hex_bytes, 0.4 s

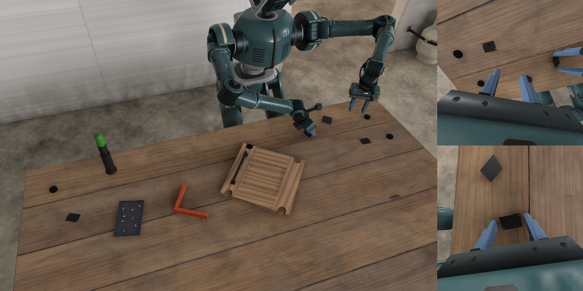R 424 1059 1087, 46 84 27, 49 0 -87, 58. L 605 925 1078, 1 100 0, -98 1 22, 42. Base. Camera 1847, 0 73 68, 100 0 0

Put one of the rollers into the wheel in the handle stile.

7F77FD84780080080078D8008008008008008009DC800800800
